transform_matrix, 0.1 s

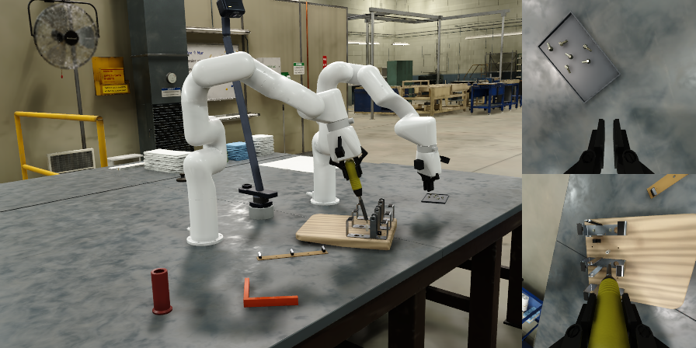R 417 33 224, 25 12 -96, -87 -42 -28, 33. L 434 538 90, -2 18 -98, 94 -34 -8, 11. Camera 1361 -1286 538, -71 68 -19, 69 72 -4
right matrix: 0.433 -0.866 0.251 0.417 -0.901 -0.417 0.117 0.033 0.003 -0.277 -0.961 0.224; gripper: 0.033
left matrix: 0.350 0.937 -0.022 0.434 0.922 -0.340 0.184 0.538 0.165 -0.085 -0.983 0.090; gripper: 0.011

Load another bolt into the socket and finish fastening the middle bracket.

right matrix: 0.433 -0.865 0.253 0.418 -0.902 -0.416 0.118 0.034 0.003 -0.279 -0.960 0.222; gripper: 0.000
left matrix: 0.088 0.994 -0.057 0.433 0.986 -0.079 0.150 0.561 0.144 -0.069 -0.987 0.086
